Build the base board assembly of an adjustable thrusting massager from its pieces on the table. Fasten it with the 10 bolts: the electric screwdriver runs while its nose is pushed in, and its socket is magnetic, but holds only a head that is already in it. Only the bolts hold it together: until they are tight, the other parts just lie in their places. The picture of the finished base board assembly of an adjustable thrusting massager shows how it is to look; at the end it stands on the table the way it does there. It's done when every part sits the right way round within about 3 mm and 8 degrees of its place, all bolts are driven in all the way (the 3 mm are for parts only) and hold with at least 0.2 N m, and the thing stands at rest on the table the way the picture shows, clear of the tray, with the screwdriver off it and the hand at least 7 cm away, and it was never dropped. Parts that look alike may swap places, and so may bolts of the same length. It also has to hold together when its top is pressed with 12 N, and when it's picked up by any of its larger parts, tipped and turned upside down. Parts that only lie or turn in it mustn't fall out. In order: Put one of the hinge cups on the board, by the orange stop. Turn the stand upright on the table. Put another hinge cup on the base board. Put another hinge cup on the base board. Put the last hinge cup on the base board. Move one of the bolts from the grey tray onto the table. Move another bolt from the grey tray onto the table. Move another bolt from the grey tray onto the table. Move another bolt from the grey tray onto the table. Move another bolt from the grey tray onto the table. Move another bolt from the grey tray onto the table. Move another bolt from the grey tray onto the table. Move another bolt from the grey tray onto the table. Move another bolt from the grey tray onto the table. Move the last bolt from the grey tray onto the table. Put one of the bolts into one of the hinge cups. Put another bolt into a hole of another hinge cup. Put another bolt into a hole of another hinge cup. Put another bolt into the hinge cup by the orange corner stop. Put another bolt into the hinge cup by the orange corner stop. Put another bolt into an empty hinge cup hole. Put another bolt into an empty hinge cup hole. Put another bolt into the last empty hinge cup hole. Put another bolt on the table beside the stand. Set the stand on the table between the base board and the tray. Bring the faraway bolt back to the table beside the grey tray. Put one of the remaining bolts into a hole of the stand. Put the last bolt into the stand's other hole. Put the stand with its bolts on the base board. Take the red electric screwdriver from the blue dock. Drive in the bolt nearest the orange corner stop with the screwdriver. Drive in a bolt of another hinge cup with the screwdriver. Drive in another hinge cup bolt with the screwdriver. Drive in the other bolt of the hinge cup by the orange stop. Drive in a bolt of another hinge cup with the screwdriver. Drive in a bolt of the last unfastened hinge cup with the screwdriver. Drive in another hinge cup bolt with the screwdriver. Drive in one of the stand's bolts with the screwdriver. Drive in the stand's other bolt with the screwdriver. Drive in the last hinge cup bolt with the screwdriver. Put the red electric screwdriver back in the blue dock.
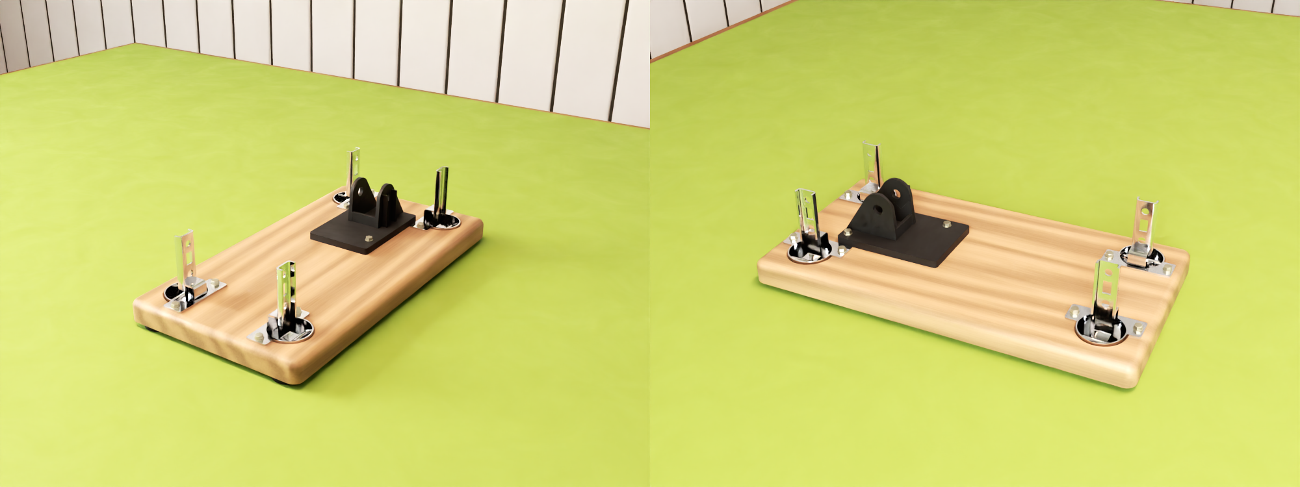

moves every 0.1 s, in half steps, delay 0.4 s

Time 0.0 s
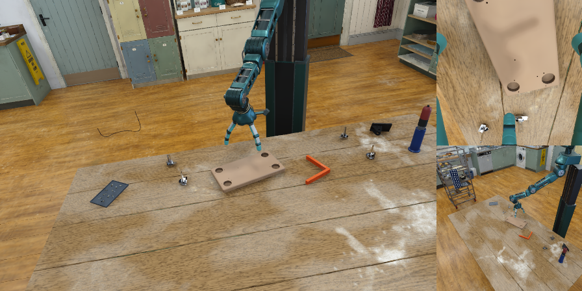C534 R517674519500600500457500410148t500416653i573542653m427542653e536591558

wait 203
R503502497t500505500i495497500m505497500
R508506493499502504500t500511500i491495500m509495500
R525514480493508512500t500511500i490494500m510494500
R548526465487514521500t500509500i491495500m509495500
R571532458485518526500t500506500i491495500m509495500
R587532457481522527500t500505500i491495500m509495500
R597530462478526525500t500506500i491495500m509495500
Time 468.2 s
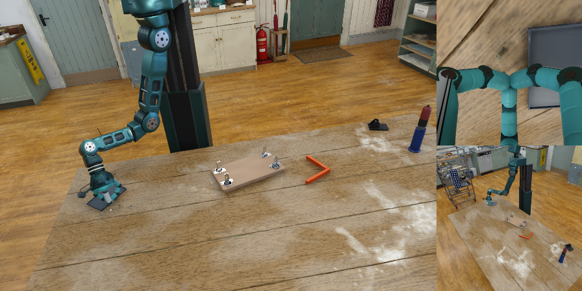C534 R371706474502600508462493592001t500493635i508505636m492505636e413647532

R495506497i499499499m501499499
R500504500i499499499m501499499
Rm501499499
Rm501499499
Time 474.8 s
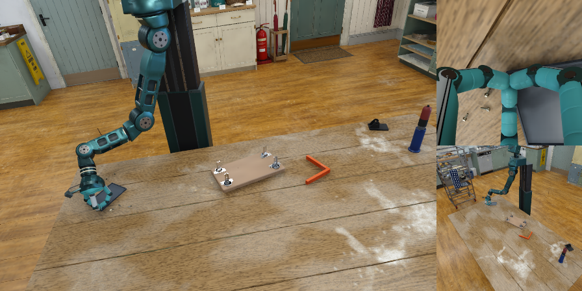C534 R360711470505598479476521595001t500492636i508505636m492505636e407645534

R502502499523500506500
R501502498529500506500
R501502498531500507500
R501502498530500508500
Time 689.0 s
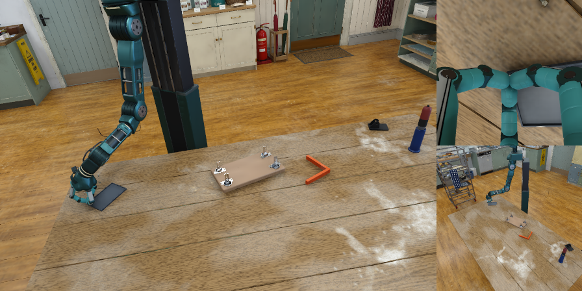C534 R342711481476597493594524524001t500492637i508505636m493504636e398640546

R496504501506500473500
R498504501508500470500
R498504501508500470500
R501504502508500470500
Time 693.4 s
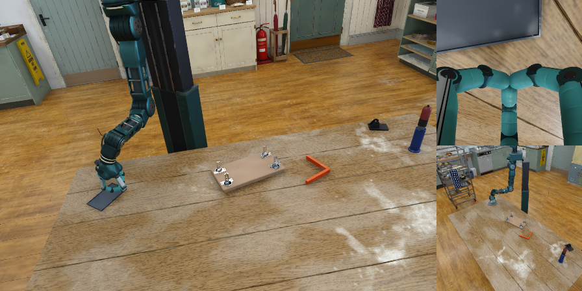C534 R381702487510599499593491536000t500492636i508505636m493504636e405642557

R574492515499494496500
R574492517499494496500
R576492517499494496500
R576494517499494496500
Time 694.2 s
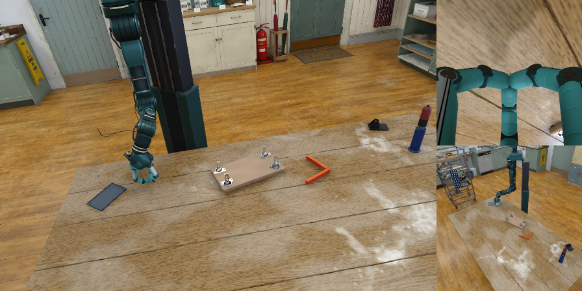C534 R414699494514599498589489544000t500492636i508505636m493504636e407642567

R576494517499492498500
R576494515499494498500
R574494515499494496500
R576492517499494496500
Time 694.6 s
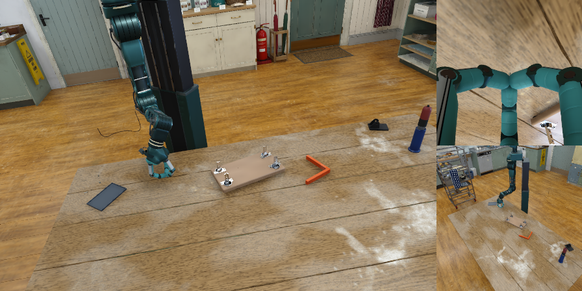C534 R431698498515599497587488549000t500492636i508505636m493504636e406642567

R576492517499494496500
R576492517499494496500
R574492517499494496500
R574490515499494496500
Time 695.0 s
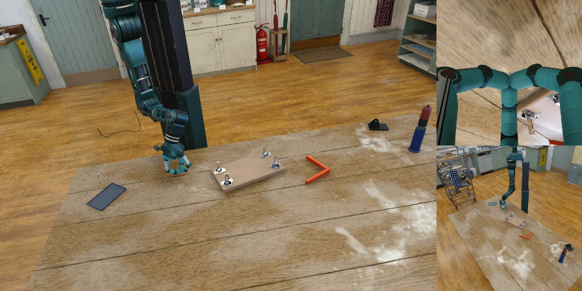C534 R448696502517599496584488553000t500492636i508504636m493504636e409642563

R569490515499494498500
R565492514498494499500
R552496512
R536500510499496498500
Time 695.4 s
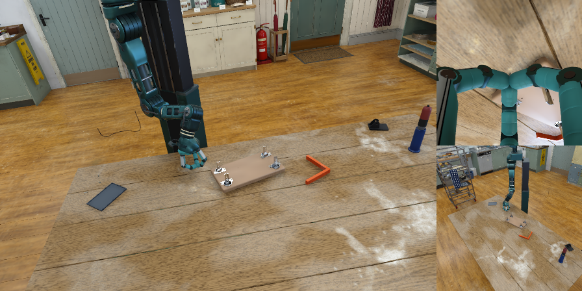C534 R465694505519598495581487557000t500492636i508504636m493504636e415642559

R523510506
R509522502
R502534499
R500542500
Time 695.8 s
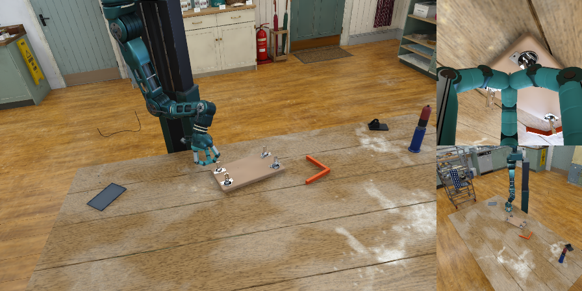C534 R477693508519598494579488560000t500492636i508504636m493504636e423640556

R500536500
R499524502
hold
R500502500
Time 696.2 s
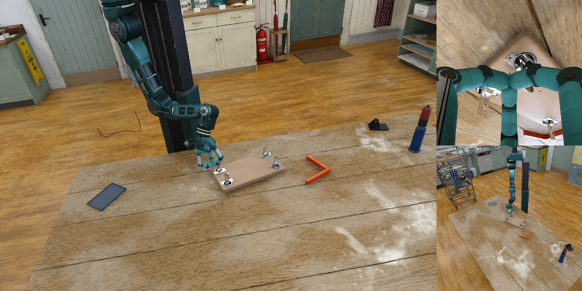C534 R480699508520598495579487561000t500492636i508504636m493504636e425640555

R500500500
hold
hold
R500500500
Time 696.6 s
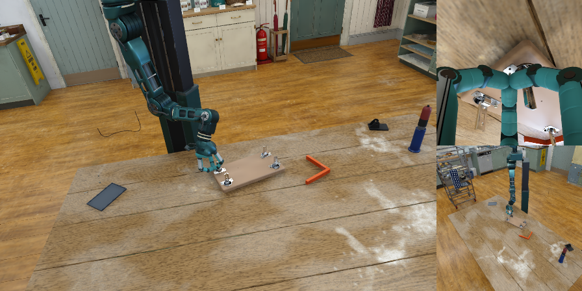C534 R479703509520598495578487561000t500492636i508504636m493504636e424640556

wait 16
R498504501
R498506501
R497506503
R499506502
R502504499
R504504499
hold
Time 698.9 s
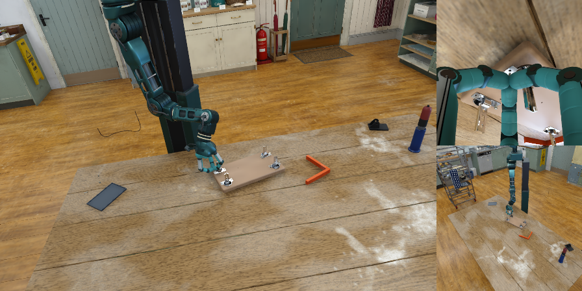C534 R479704509520598495578487561000t500492636i508504636m493504636e424640556

R502502499
R502502499
hold
R500502500
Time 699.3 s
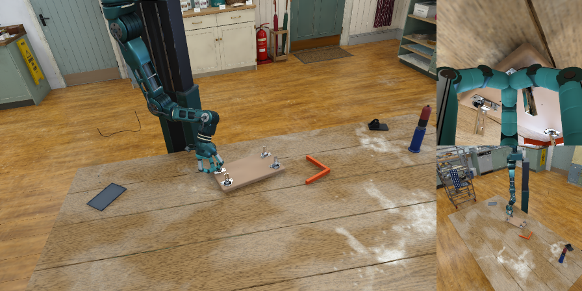C534 R479705509520598495579487561000t500492636i508504636m493504636e425640556

hold
R500502500
hold
hold
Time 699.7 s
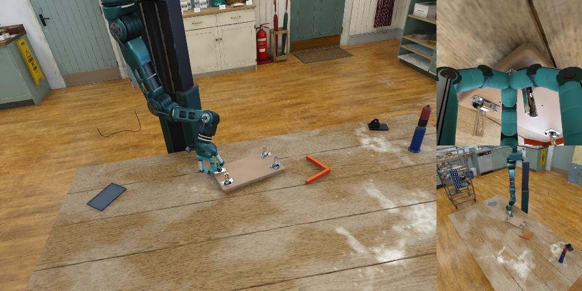C534 R480706509520598495578487561000t500492636i508504636m493504636e425640555

hold
hold
hold
hold
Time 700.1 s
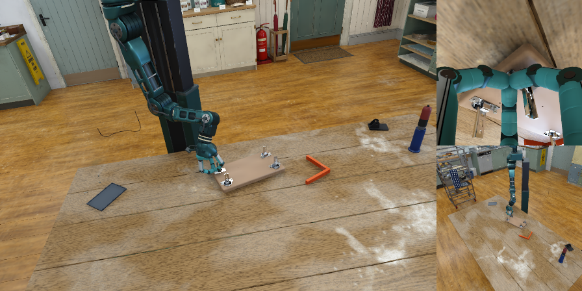C534 R480706509520598495578487561000t500492636i508504636m493504636e425640555

hold
R502500499502500508500
R504500499505500515500
R504500499505500517500
R504500499505500517500
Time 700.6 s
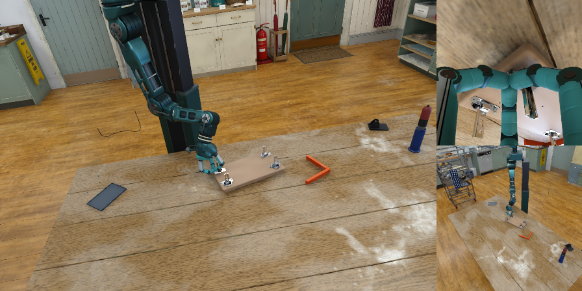C534 R480706509520598495578487561000t500492636i508504636m493504636e425640555

R504500499503500518500
R502500499503500518500
hold
hold
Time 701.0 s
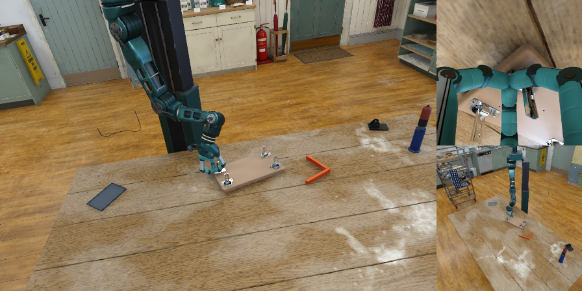C534 R480706509510599498580493560000t500492636i508504636m493504636e430638553

R500502500
hold
R500504500
R500504500
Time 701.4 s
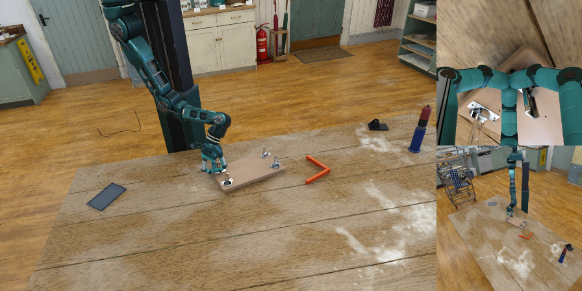C534 R480706509501600500580500560000t500492636i508504636m493504636e437636550

R500504500
R500504500
Ri499500500m501500500
Rt500499500i501500500m499500500
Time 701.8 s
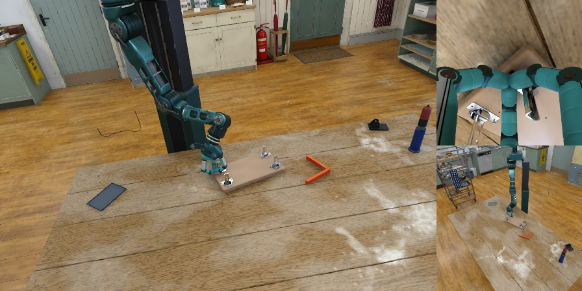C534 R480707509501600500580500560000t500492636i508504636m493504636e437636550

Rt500498500i501501500m499501500
Rt500497500i502501500m497502500
hold
Rt500498500i502501500m497502500
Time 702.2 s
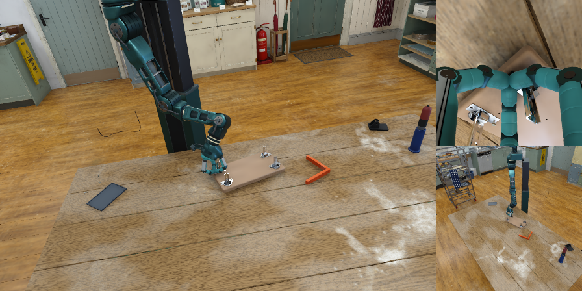C534 R480707509501600500580500560000t500492636i508505636m493504636e437635550

R500498500t500497500i503501500m497502500
hold
R500496500498500492500t500496500i503502500m497502500
R498494501495500485500
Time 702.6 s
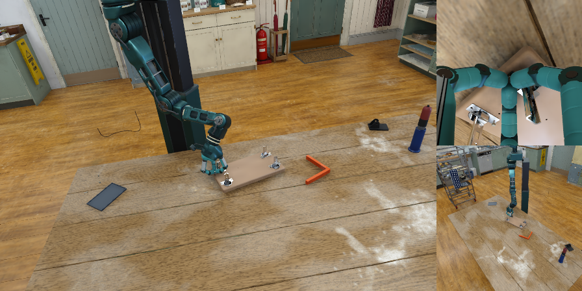C534 R480708509501600500580500560006t500489636i510505636m490506636e437636550

R496494501496500480500
R498494501497500482500
R498492501498500494500
R500490500502500506500
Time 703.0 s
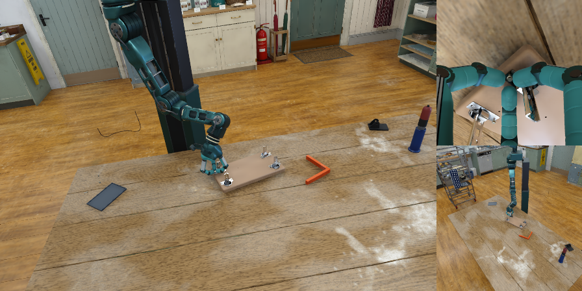C534 R480707509504600499580497560013t500485636i512507636m487507636e436636550

R504490499503500511500
R504490499504500513500
R502490499504500513500
R500490500502500514500
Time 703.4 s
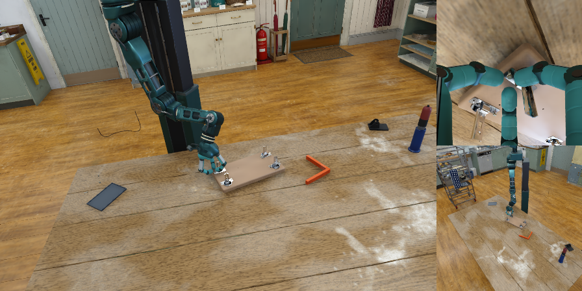C534 R480705509512599497579492560015t500484636i513508636m486508636e429639553

R501492502
hold
R500500500
hold
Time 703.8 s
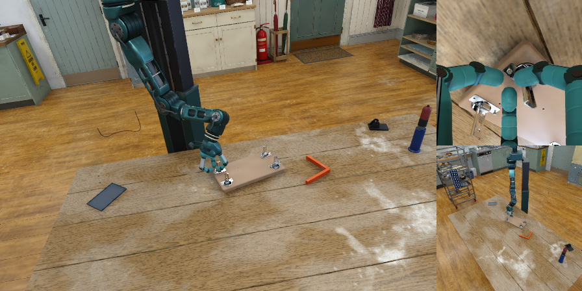C534 R480703509503600500580498560015t500484636i513508636m486508636e434637551

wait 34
R500494500
R500484500
R498472501
R498460501
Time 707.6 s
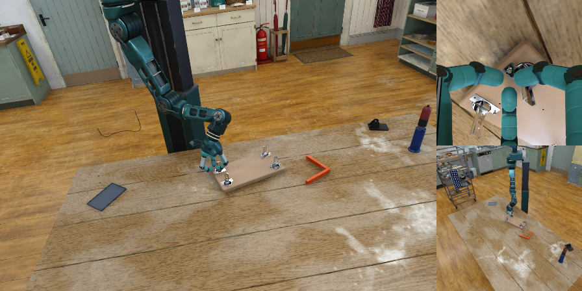C534 R480702509500600500580500560015t500484636i513508636m486508636e436636550

R492464500499502498500
R481476499496506495500
R461490501494512494500
R440498503493516492500
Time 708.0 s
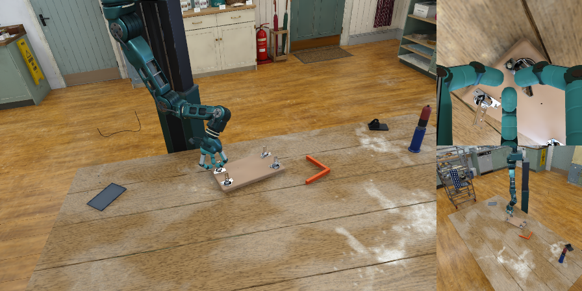C534 R480698509500600500580500560015t500484636i513508636m486508636e436636551

R420502505493520492500
R407504505491526492500
R399504505492530494500
R397506506493530496500
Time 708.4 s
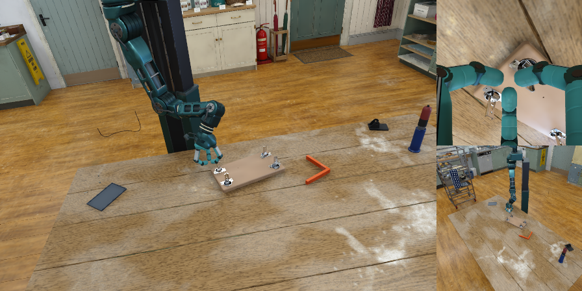C534 R474693509504600496583498555015t500484636i513508636m486508636e431638553

R397508506491530498500
R399508505492530502500
R400506507493530504500
R398506508494532506500
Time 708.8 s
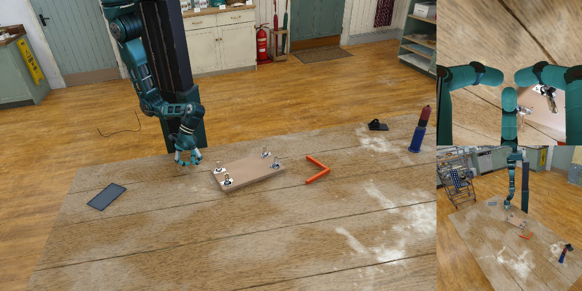C534 R454694510509599489593496538015t500484636i513508636m486508636e414642561

R397508506495532510500
R397510504498532513500
R399510504498532513500
R396510502500532515500
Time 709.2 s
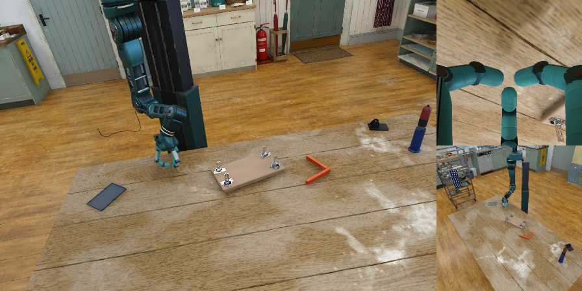C534 R431696511505598482599498516015t500484636i513508636m486508636e402642571

R396512502503532516500
R398512502505532515500
R398512502506532513500
R396510500510532512500
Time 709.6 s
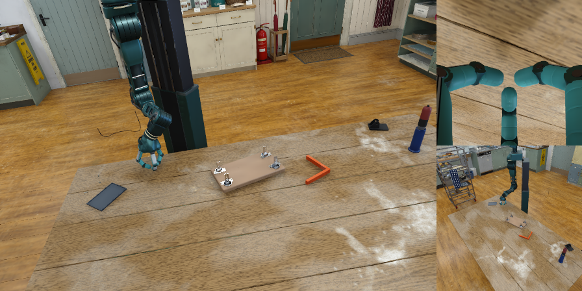C534 R408698512492598481599506491015t500484636i513508636m486508636e399641579

R395510498511530509500
R396508496511530507500
R396510496510530505500
R396512496511530503500
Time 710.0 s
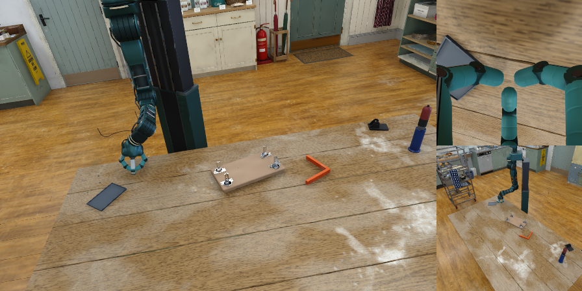C534 R385700513480597488594515468015t500484636i513508636m486508636e404641580

R399512497512528498500
R403514498513526496500
R425516500513520496500
R453516497509512495500
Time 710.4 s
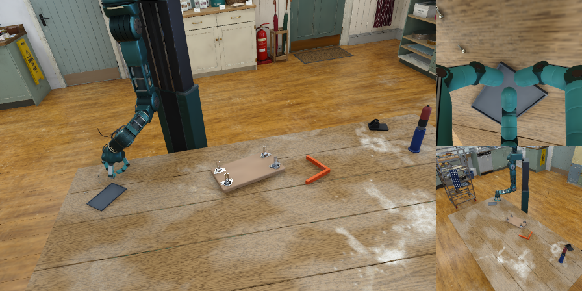C534 R362703514476597501583522449015t500484636i513508636m486508636e408642570

R478514496505506496500
R495510497
hold
hold
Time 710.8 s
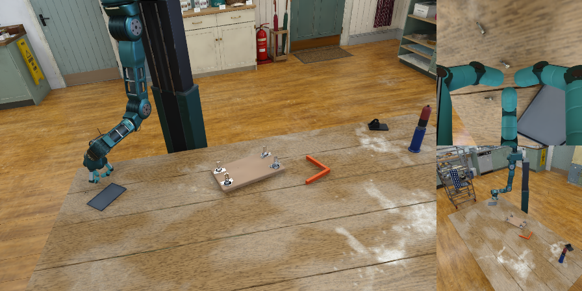C534 R345706514481597514575524438015t500484636i513508636m486508636e401641554

hold
hold
hold
hold
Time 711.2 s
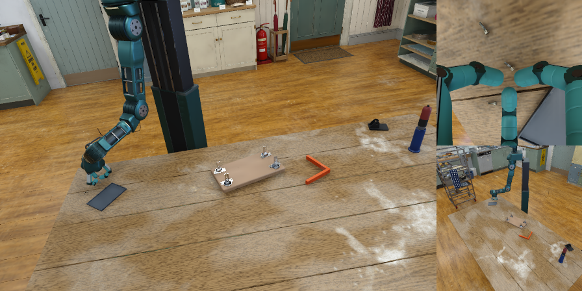C534 R343708514482597516574524437015t500484636i513508636m486508636e398641550

R500500500
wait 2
R498504501
R497514505
R498522507
R498522507500502500500
R497518505
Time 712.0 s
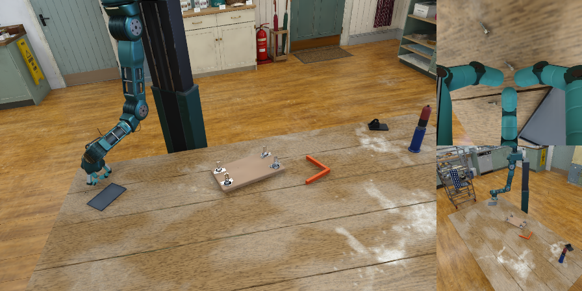C534 R343708514482597516574524437015t500484636i513508636m486508636e398641550

R499514502
R501512502
R500508500
hold
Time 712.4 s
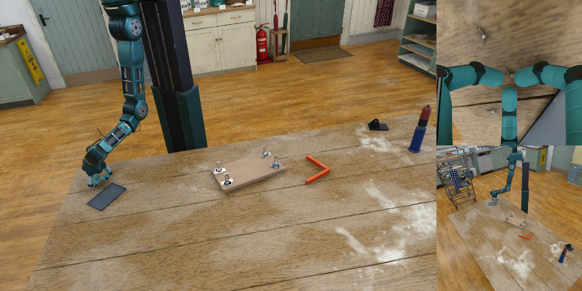C534 R343712515482597516573524436015t500484636i513508636m486508636e398640549

R500502500
Rt500505500i496498501m504498501
hold
Rt500505500
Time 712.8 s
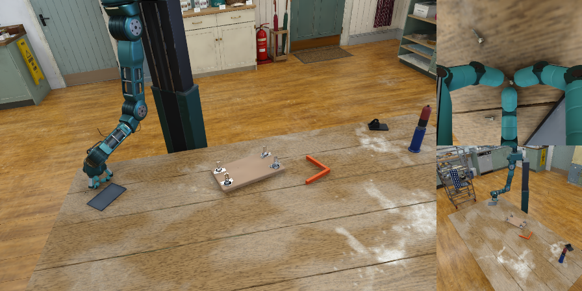C534 R342714516482597516573524436015t500484636i513508636m486508636e397640549

Rt500505500i496497500m504497500
Rt500504500i495497500m504497500
R501502502t500504500m505497500
Ri499499499m501499499
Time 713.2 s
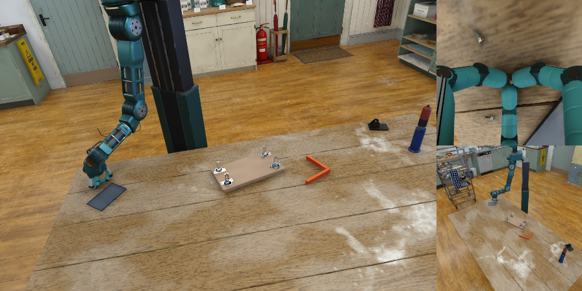C534 R342714515482597516573524436008t500488636i511506637m489506637e397640549

Rt500501499i497498497m503498497
Rt500502498i495497495m505497495
hold
Rt500502498i494497495m506497495
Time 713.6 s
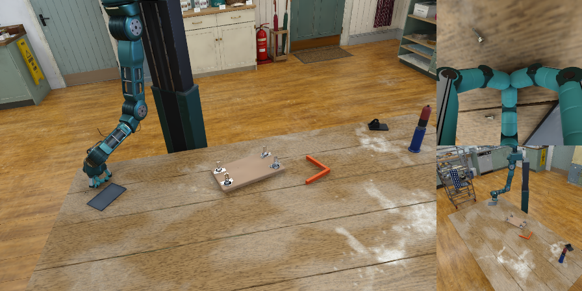C534 R342714515482597515573524436002t500492636i508505638m491505638e397640549

hold
hold
Rm506497496
hold
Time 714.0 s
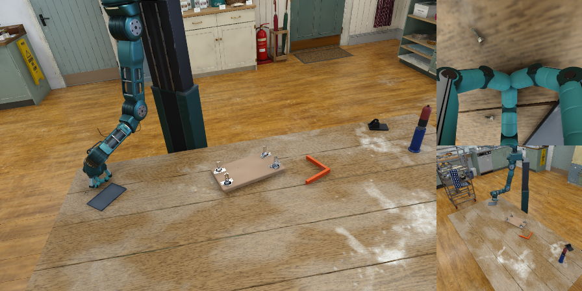C534 R342714515482597516573524436001t500493635i508505637m491505637e397640549

R500500500t500501500i495497497m505497497
R499494502i496498497m504498497
R499488498500498500500t500500501i497498498
R500484492501492496500m503498497
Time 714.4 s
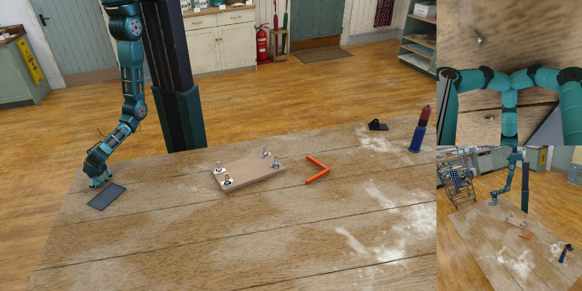C534 R343714515482597516573524436001t500493634i508505636m491505637e397640549

R499482475501482489500m503498498
R496484453500466479500
R493488437500454471500m502498498
R492488431499448469500i498499499
